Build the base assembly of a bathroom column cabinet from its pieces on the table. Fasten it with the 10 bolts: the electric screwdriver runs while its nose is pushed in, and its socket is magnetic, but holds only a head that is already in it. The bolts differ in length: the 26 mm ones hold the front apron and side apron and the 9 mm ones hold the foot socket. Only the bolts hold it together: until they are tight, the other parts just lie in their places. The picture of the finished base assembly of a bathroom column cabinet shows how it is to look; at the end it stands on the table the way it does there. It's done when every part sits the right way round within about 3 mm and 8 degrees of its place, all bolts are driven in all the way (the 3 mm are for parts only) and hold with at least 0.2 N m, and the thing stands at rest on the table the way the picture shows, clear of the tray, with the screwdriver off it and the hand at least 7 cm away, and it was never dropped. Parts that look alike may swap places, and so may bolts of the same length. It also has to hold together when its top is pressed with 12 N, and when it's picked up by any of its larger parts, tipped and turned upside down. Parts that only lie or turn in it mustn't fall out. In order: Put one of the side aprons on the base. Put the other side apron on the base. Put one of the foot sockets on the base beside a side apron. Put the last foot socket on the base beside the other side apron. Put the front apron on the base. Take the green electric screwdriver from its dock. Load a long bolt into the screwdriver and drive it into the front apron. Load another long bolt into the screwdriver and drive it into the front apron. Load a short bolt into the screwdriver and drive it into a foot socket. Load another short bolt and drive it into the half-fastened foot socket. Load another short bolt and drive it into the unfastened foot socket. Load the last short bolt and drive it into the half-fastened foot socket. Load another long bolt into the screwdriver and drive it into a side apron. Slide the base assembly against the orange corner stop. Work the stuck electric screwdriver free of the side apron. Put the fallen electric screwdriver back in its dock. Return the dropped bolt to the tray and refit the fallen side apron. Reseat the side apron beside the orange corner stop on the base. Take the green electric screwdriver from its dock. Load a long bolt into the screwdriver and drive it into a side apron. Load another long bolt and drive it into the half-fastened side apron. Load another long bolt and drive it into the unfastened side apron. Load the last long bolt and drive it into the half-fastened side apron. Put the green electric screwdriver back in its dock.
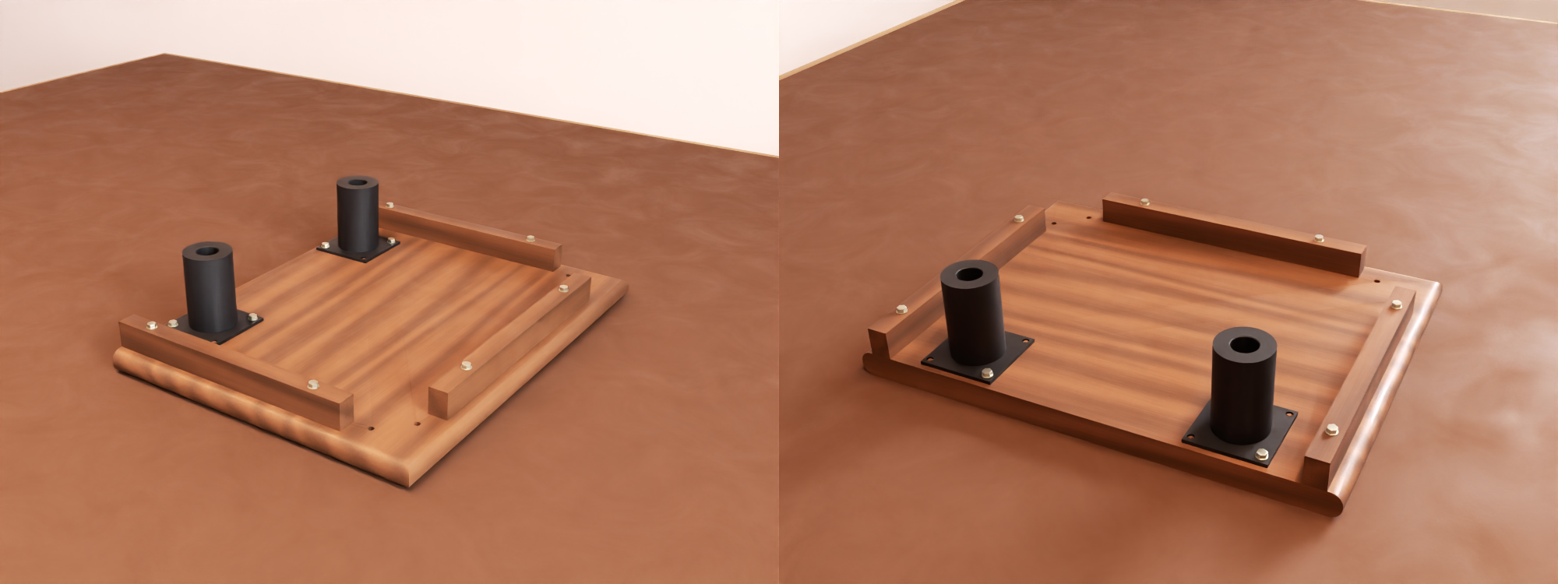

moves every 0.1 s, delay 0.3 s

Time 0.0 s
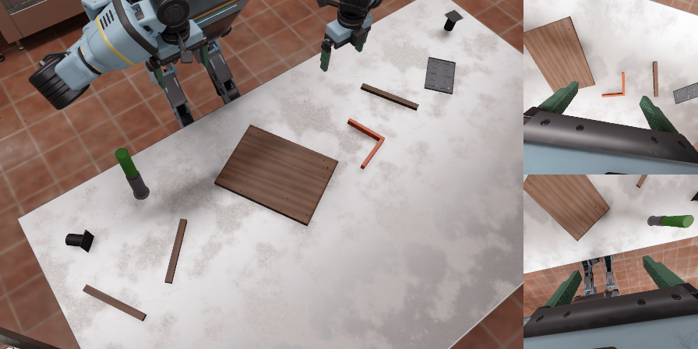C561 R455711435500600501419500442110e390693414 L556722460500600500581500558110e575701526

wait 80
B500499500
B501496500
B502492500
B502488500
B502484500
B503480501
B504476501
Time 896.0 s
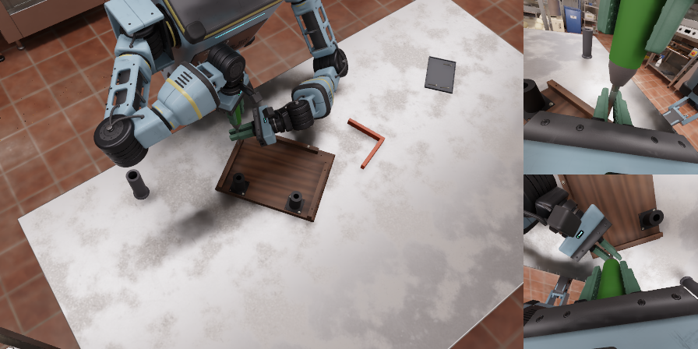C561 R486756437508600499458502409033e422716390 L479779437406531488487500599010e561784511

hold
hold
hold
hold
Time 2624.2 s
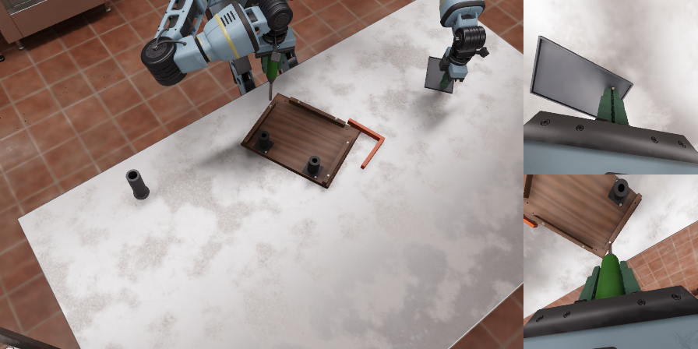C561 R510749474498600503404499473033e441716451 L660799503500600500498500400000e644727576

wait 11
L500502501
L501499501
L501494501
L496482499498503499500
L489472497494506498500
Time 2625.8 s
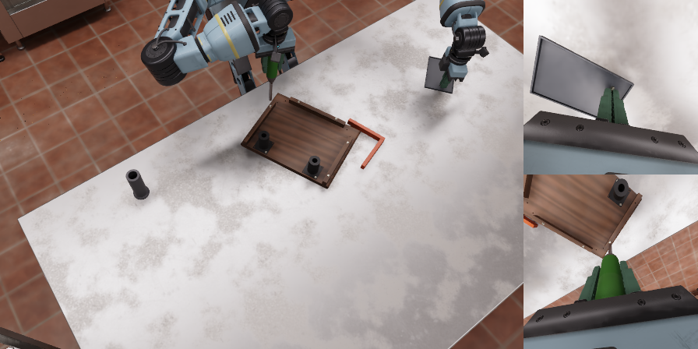C561 R510749474498600503404499473033e441716451 L661799503500600500498500400002e644727576

L479477494487513497500
L469488490481520495500
L463495488478523494500
L461495487477524494500
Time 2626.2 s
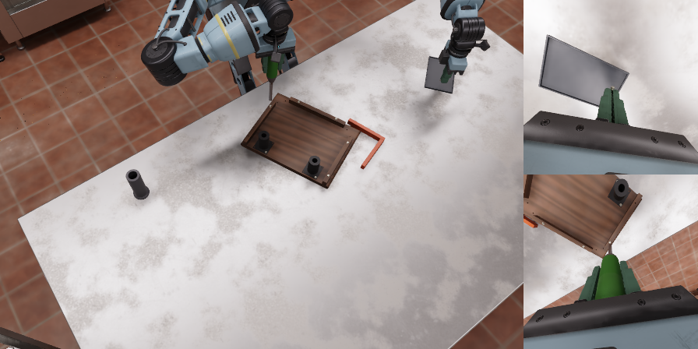C561 R510749474498600503404499473033e441716451 L656790502502599489486490401002e646723583

R503498501500499500500e502495499 L460495487477525494500e503504525
R508496502e507491498 L459496488477524494500
R518493503500497500500e517486495 L459496489477524494500
R528491505500495500500e527480493 L459495489476524493500
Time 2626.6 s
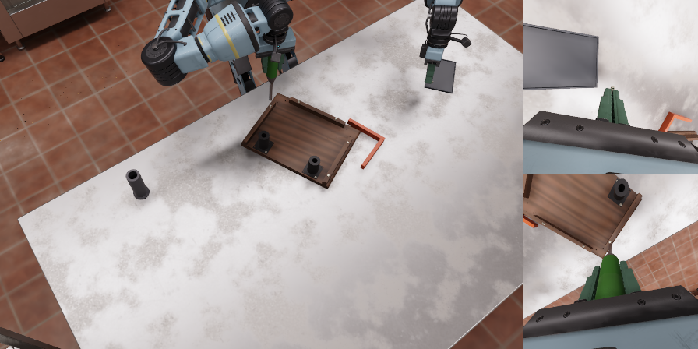C561 R511749475498600503404499473033e441715451 L639788496502590456451462422002e648725596

R536489506500493500500e538482493 L459496490477524493500
R544485506500492499500e544478496 L459494490477525494500
R547485507500492499500e547477499 L456496491477525494500
R548484507499492499500 L455496491476524493500
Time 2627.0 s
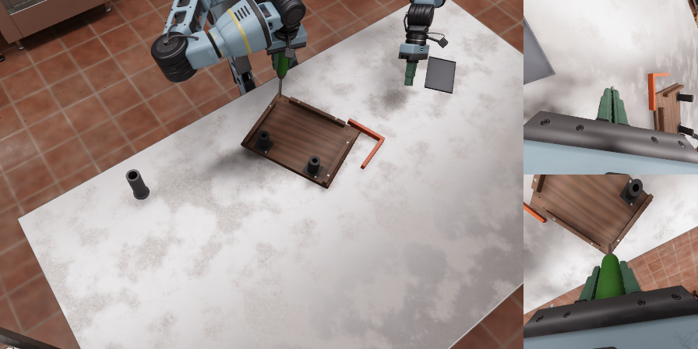C561 R522745476498600503406499466033e453708449 L620785491489569429424448461002e648729602

R547485510500492500500e549485505 L454497493477524494500
R547482511500491500500e545476510 L455493493477524494500
R543484510500492499500 L455494494477525493500e497499475
R537486507499493499500 L456494495477525493500e495492468
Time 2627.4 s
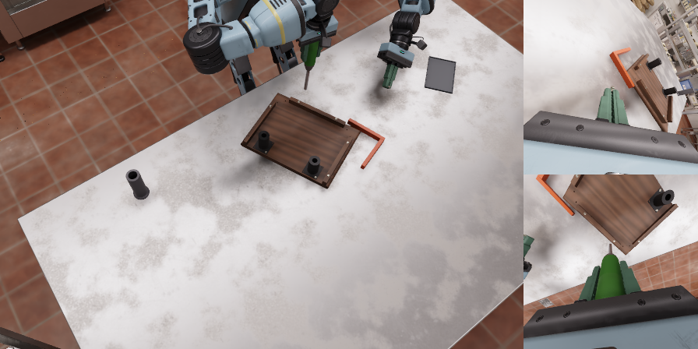C561 R543738480498600503411500455033e475700450 L600783487465544417413452511002e646735601

R530491504500494499500 L456494495477524494500e494492463
R524500503501495500500 L455500497478523494500
R517502501500497499500 L461496497480521494500e491495461
R511508499 L468496498484518495500
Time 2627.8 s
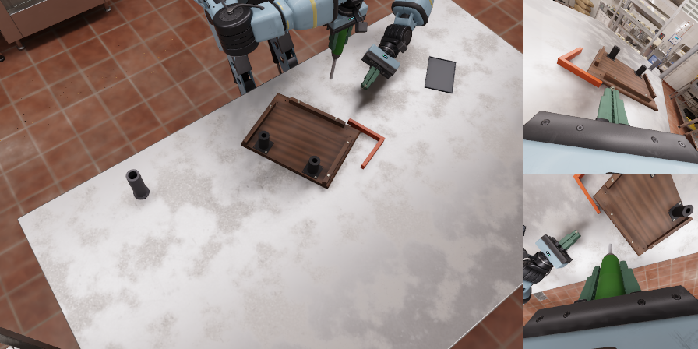C561 R560733484498600503417500445033e490692455 L580781485438520424422473557002e645735588

R506510497500499500500 L478496498489512497500e492493473
R503509497 L487499499493507498500
R501504499 L495499499496504499500
L498499500
